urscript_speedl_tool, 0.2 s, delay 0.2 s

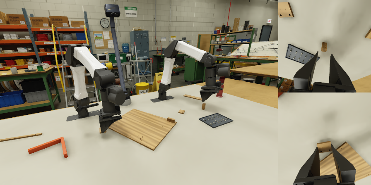R -197 360 527, 0 100 0, -30 0 95, 38. L 405 329 759, 12 99 -12, 73 -1 68, 38. Camera 1161, -2 33 94, 100 5 0

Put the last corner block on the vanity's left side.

speedl(in_tool([-0.114, 0.077, 0.013, 0.01, 0.00, -1.01]), a=5) # right
rq_move(158) # right
speedl(in_tool([0.000, 0.000, 0.000, 0.00, 0.00, 0.00]), a=5) # left
rq_move(125) # left
